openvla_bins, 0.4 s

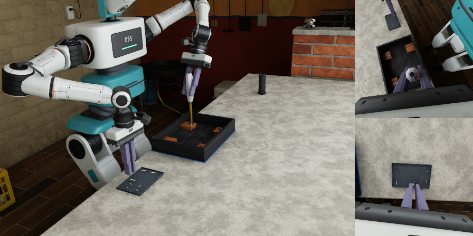R -159 174 1169, 6 93 37, -57 34 -75, 10. L 46 -108 1471, -24 97 5, -74 -21 64, 28. Base. Camera 637, -5 -93 -38

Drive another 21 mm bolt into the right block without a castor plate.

128 130 129 128 128 128 20 128 130 128 128 128 128 0 128 128 128
